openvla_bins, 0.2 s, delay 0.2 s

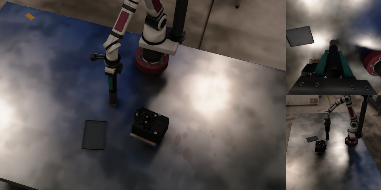R -134 -50 1819, -5 60 80, 28 -76 59, 33. Camera 1568, 5 -60 -80

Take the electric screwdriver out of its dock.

128 125 124 128 128 128 3
